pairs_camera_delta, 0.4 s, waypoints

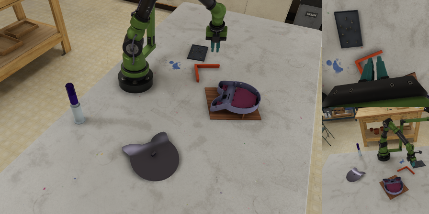R 270 -291 1285, 11 56 82, 98 9 -19, 13. Camera 811, 1 -71 -70

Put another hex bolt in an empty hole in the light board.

position x=-27 y=-66 z=+84 rotation rx=+12.6 ry=-6.9 rz=-3.9
